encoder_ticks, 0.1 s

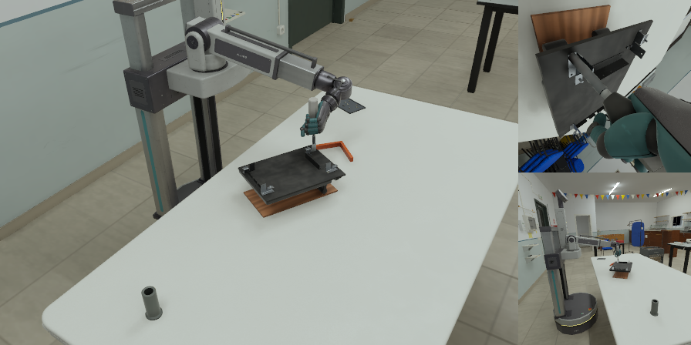R joints -5 79 131 -63 -101 4, 566 -144 195, -75 -63 -20, 65 -64 -42, 0, tips 36 65 102, 19 31 74, 6 29 74, -8 26 69, -21 27 69. Torso joints 675. Base. Camera 1379 -1503 1103, -49 66 -57, 82 56 -4
1996,2943,131,1336,897,2098,0,36,65,102,19,31,74,6,29,74,-8,26,69,-21,27,69,675,0,0,2048

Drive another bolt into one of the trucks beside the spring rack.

1996,2939,133,1333,895,2094,0,35,71,98,19,30,64,5,29,72,-8,29,52,-17,27,53,675,0,0,2048
